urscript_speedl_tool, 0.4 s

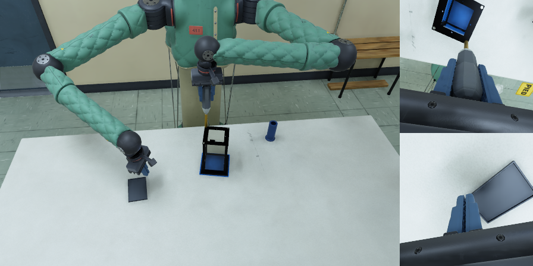R -233 1044 787, 15 98 9, -32 14 -94, 2. L 21 763 933, 0 100 -1, -100 0 -8, 32. Base. Camera 1114, 0 72 70, 100 1 0

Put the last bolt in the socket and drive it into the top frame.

speedl(in_tool([0.049, -0.046, -0.044, 0.29, 0.13, 1.17]), a=5) # right
rq_move(255) # right
speedl(in_tool([0.000, 0.000, 0.000, 0.00, 0.00, 0.00]), a=5) # left
rq_move(214) # left
set_base([0.000, 0.000, 0.000])
